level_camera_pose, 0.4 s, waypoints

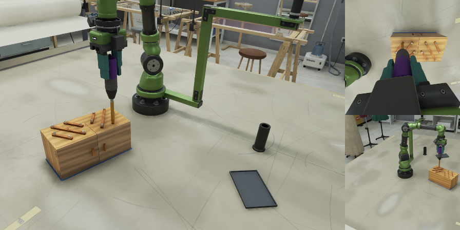R -164 295 729, 1 100 -1, -60 -1 -80, 37. Camera 1348, 3 51 86, 100 -6 0
R459574432501600499440499420037

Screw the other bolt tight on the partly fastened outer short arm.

R459573432501600498441499420027
